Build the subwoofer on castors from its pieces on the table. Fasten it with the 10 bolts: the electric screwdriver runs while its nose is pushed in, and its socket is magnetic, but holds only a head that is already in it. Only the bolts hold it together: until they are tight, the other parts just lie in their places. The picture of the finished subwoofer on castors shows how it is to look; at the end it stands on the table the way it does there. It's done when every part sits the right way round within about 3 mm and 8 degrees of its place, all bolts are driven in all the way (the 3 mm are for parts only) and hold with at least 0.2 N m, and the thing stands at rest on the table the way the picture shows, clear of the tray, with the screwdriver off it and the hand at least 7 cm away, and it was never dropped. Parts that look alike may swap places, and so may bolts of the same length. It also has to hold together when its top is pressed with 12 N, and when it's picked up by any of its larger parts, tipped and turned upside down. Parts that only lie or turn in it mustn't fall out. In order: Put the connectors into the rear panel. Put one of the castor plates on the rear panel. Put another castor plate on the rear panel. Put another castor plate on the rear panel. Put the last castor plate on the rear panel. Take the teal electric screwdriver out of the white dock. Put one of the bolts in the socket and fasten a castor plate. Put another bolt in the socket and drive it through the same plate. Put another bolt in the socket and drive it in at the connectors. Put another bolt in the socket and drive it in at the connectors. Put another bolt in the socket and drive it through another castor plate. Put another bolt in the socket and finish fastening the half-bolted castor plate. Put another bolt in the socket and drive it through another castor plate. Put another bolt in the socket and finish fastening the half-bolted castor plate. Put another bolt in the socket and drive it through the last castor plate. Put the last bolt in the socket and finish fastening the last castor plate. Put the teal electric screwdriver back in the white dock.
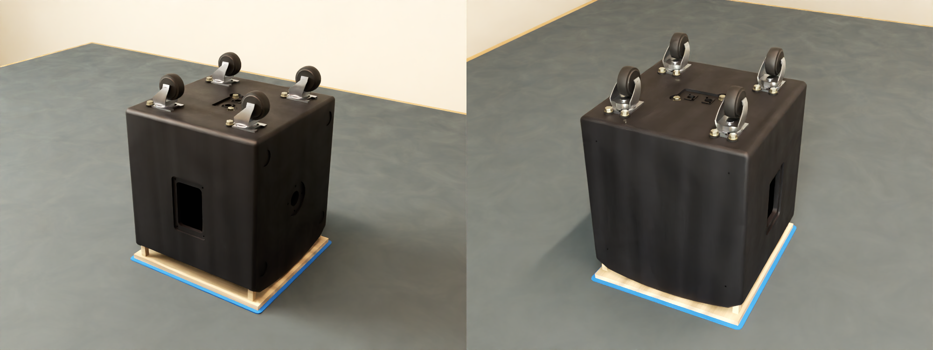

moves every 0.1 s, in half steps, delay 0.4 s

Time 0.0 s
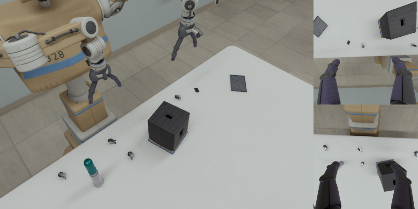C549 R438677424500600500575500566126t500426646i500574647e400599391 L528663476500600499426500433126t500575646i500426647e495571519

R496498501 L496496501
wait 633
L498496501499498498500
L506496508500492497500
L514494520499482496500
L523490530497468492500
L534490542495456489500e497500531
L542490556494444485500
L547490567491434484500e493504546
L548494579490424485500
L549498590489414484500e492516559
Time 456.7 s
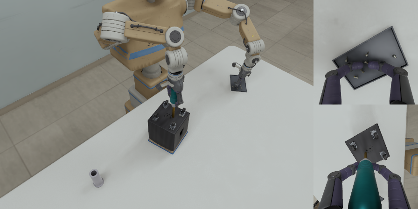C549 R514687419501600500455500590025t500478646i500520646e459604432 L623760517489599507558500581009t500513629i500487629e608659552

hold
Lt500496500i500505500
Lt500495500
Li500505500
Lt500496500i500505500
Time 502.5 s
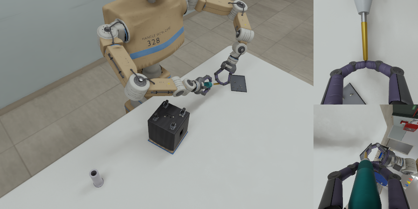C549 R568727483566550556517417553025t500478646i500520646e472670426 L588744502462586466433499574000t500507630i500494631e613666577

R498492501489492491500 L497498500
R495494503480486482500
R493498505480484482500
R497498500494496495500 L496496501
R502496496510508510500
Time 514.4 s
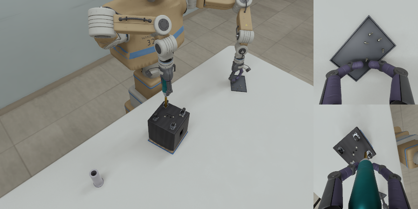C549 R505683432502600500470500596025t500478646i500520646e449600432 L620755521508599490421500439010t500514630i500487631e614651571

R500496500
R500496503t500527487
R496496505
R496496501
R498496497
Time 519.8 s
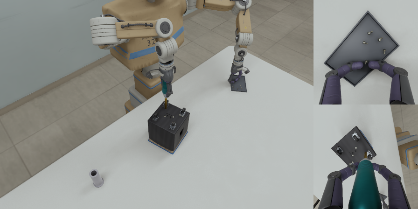C549 R506686432501600500470500596025t500478646i500520646e450605428 L620759521507599490421499439011t500514630i500486630e614654570

Li500505500
L498492501t500497500
R497504502502502499500 Lt500500499i500502499
L497500500t500498498i500504497
Lt500497497i500506496
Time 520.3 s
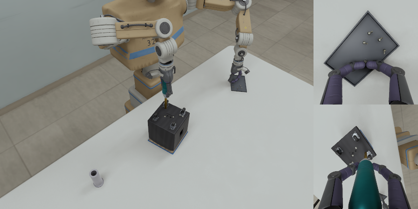C549 R506686432501600500470500595025t500478646i500520646e450606428 L620759521507599489421499439000t500509630i500492630e614654570

L498500501
Lt500495497i500508495
L498494501t500494496i500510494
L498490501
R498504501 L498482501
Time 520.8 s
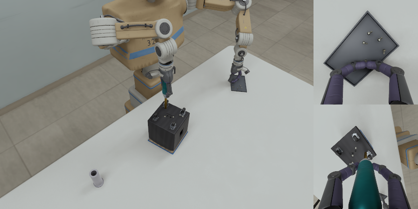C549 R505686432502600501471500596025t500478646i500520646e450606428 L620759521507599490421499439000t500508630i500494630e614654570

L498478501
R497504502 L498476501
L497478500502500499500
L497486500
hold
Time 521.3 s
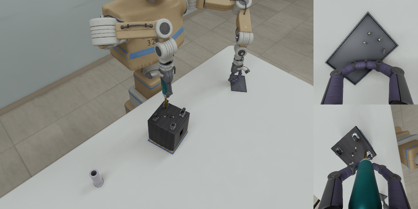C549 R506686432502600501471500596025t500478646i500520646e450606428 L620758521507599489421499439000t500508630i500494630e614653571

hold
hold
hold
hold
hold
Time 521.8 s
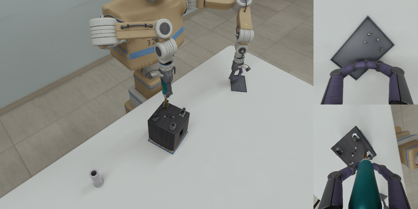C549 R505686432502600501471500596025t500478646i500520646e450606428 L620754521508599490421500439000t500508630i500494630e614651571

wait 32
R497500502 L498496501499496498500
R497490502 L498494501499488498500
R497474502e499480516 L496492501500474500500
R497458502e498464528 L494488499500456500500
R505452507502504496500 L493486497500436500500
R517466517510514490500 L489486495500420500500
R534492528519526485500e495514486 L484488491500412500500t500494497
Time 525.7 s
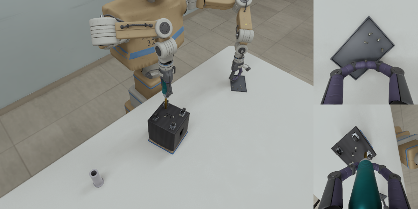C549 R505685432502600501471500596025t500478646i500520646e450605428 L620754521509599490423500436000t500508630i500494630e614651572

R547522536524536478500 L479488488500408500500
R553540544530540477500 L475488486500404500500
R555548547534542476500 L471486483502404499500
R559550549537544476500 L471486483502404499500e485496447
R562550550540542480500 L471486483500404500500e485484447
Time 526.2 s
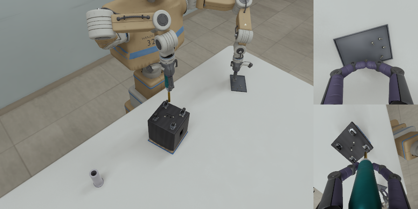C549 R510678436508599507480495598025t500478646i500520646e448602431 L618751520512599496472500404000t500508630i500494630e614652568

R563552551543540482500 L471486483500404500500e486482451
R562554550546540482500e509590471 L472486485501404502500e483482455
R563554549547538484500 L472484485501402502500e484478460
R563552549549536486500 L470484485500402500500e484482467
R558556548548532488500 L470490489500404500500e488494476
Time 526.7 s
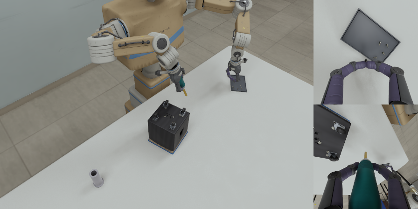C549 R526692448533590529514465593025t500478646i500520646e448619420 L611749516511599507556499417000t500507630i500494631e611652557

R557544543546530490500 L472484485500404500500
R549546539543524492500 L471490486500404500500e494500487
R540534533536520492500 L472490488500404500500
R528522527525514494500 L474490487501402502500e499504498
R517510517517508496500 L474492487503398505500e499502498
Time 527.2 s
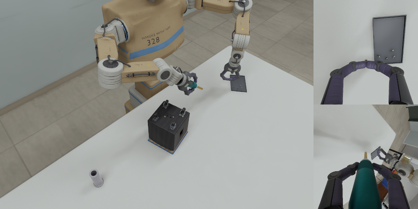C549 R543706461555568548534429562025t500478646i500520646e452642415 L604745512502599513600499490000t500507630i500494631e608647549

R506506513508504497500e505520504 L476496487505398507500
L478498489506398513500
L480496489504398517500
L482502495503404522500
R498496501500500500500 L485498496500412524500
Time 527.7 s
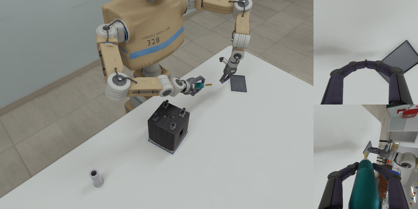C549 R552714469565551556538414534025t500478646i500520646e455661416 L597744508491599511576500565000t500507630i500494631e608648548

L486498498496420525500
R498496501 L486498498493426525500
L487500499492432523500
L489500498492444520500
L492498499491460516500
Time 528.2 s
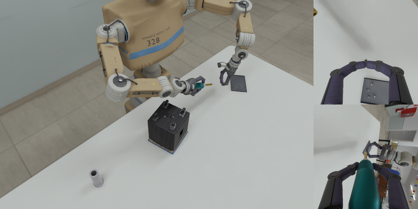C549 R553715470566550556538413532025t500478646i500520646e455661416 L591744504470595496488500599000t500507630i500494631e611655557

L493496497492476510500
L494496499495488503500
hold
L497498502498500501500
hold
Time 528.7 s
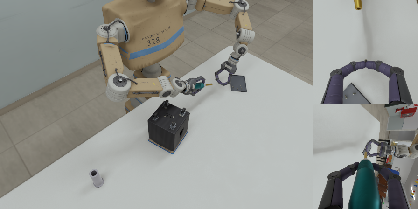C549 R553715470566550556538413532025t500478646i500520646e455661416 L588744502462588470437499578000t500507630i500494631e613663574

hold
hold
hold
hold
hold
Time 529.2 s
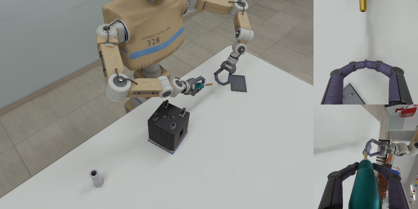C549 R553716470566550556538413532025t500478646i500520646e455661416 L588744502462586466433499574000t500507630i500494631e613664577

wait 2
R500496503
R507504510501500502500
R518514519502502503500
R531524530505504504500
R541528537505506504500
R539526539503504505500
R532520531502504503500
R522516524
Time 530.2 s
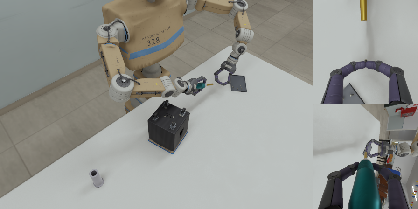C549 R556718472566550556539413531025t500478646i500520646e458663417 L588744502462586466433499574000t500507630i500494631e613664577

R515512519 Li500510493
R513510515500500500500
R512508514
R507504507493494493500
R501500502486490488500e511492502
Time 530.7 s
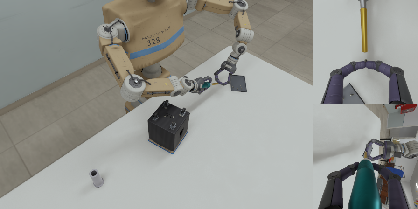C549 R565725481566550556543414527025t500478646i500520646e468669423 L588744502462586466433499574000t500507630i500494631e613664577

R495496503495498496500 L497496500
R493494507510508510500
R495496503520516518500
R496500498519516516500
R500496497505504504500
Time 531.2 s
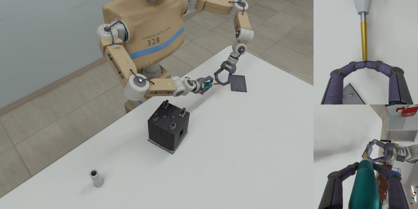C549 R568727483566550556537413533025t500478646i500520646e472671426 L588744502462586466433499574000t500507630i500494631e613664577

R500492500488490489500
R497494502480484482500
R492498503481486484500
R497498500495496496500
R502496496511508509500
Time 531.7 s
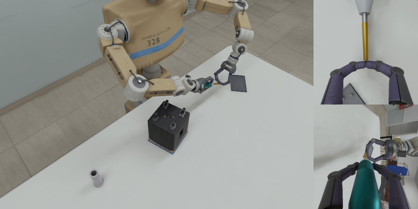C549 R567727483566550556547414522025t500478646i500520646e471672426 L588744501462586466433499574000t500507630i500494631e613664577

R500494500521516517500
R495492506519514516500
R495496503502504503500
R499498498488492489500
R502496499480484482500e508488501
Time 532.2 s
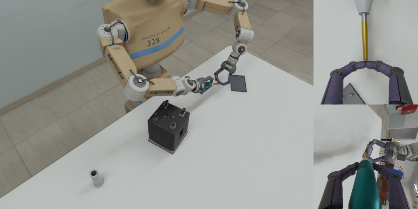C549 R568727483566550556543414526025t500478646i500520646e472671426 L588744502462586466433499574000t500507630i500494631e613664577

R501490502483484483500
R497492502497496495500
R496496501511510509500
R496498501519514516500
R496498501520514515500
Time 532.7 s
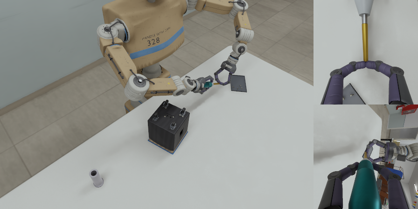C549 R568727483566550556539414531025t500478646i500520646e472671426 L588743501461586466433499574000t500507630i500494631e613664577

R497498502513508508500
hold
hold
R497494500500500500500
hold
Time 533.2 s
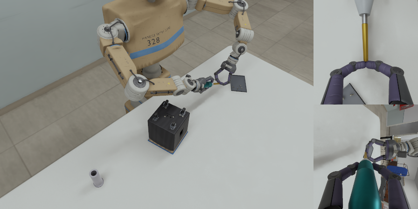C549 R568727484566550556549415519025t500478646i500520646e472672426 L588744502461586466433499574000t500507630i500494631e613664577

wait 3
Lt500496497i500508495
Lt500498499i500503498
Lt500501500i500499500
Lt500503500i500497500
Lt500505500i500495500
Lt500509500i500491500
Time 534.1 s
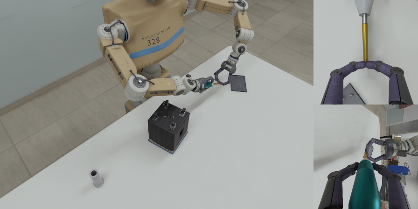C549 R568727484566550556549415518025t500478646i500520646e472672426 L588744502461586466433499574000t500507630i500494631e613664577

Lt500506500i500493500
Lt500503500
hold
hold
hold
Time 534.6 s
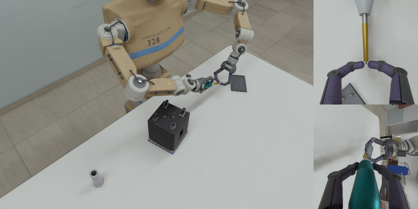C549 R568727484566550556549415518025t500478646i500520646e472672426 L588744502462586466433499574010t500514630i500488630e613664577

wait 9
R493494497
R484486491
R476478483
R471474479496498501500
R463470475488494501500e480458478 L498498501500504497500
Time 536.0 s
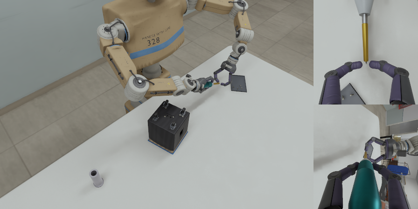C549 R568727484566550556549415518025t500478646i500520646e472672426 L588744502461586466433499574014t500516630i500485631e613664577

R453458467477488502500 L504498502504512495500
R441448461466482504500 L513498501508530487500
R433440457460478506500 L526498499511558478500
R432440455460476506500 L535496498511582470500t500499500i500501500
R438446460463476506500 L540496499509596467500
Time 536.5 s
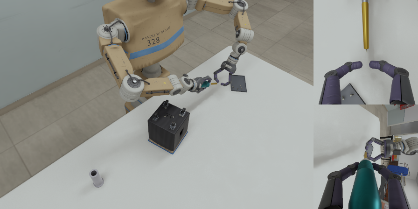C549 R562722479565552555549416522025t500478646i500520646e466667422 L588744502462586467434499575014t500516630i500485631e613664577

R443450464464476508500e483416500 L543496502503606466500i500502499
R444450466467476508500 L545500505498608470500t500497499i500504498e471460423
R444448466467474508500t500527487 L549504507496608476500t500496498i500506497
R442444462465472510500 L555508505495608482500t500500501i500500501
R434446458465470512500 L556520507496606488500t500501501
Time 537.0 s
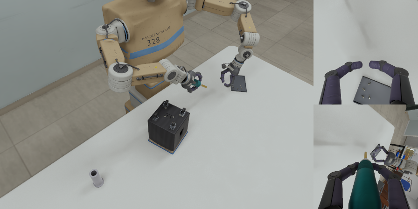C549 R546709467554571545544430557025t500478646i500520646e458645416 L596744502469595494484501599013t500515630i500486631e611656557

R434438458466466514500 L553520507497598495500t500502501i500497502
R433436457467464516500 L548520506498592497500
R433438457468464517500 L539520504499588498500e487520478
R435440455468464517500e485438538 L527522503499580498500e490530485
R435440455469464519500 L514520502499570498500
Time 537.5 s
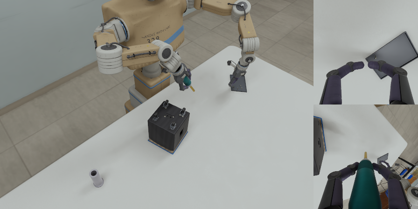C549 R531696456539586532531455584025t500478646i500520646e452624418 L610747505490599510574500568008t500513630i500488630e605650543

R437438456473464521500 L506514501499556498500e493516493
R437446459476464522500e497438548 L498514504500538500500
R446454465479468519500e498442550 L498506504499520498500
R461476476486478515500 L498498504499508498500
R474502484491486511500
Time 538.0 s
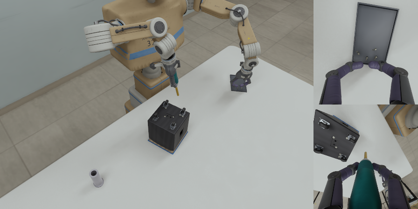C549 R514681444519597515505484599025t500478646i500520646e445607426 L621753505500599513600500498010t500514630i500487631e602653539

R487524492
R495534496497498502500
R496532501e508512490
R497524502
hold
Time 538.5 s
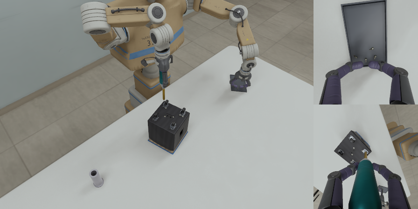C549 R502674435503600502482498598025t500478646i500520646e444597434 L621755506503599513598500479010t500514630i500487631e602654539

hold
hold
hold
hold
hold
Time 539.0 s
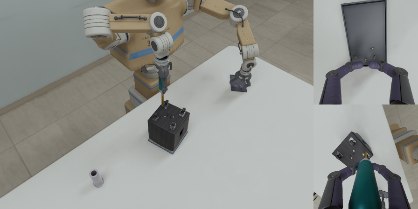C549 R502682434502600501481499598025t500478646i500520646e445600432 L621755506503599513598500479010t500514630i500487631e603654539

hold
hold
hold
hold
hold
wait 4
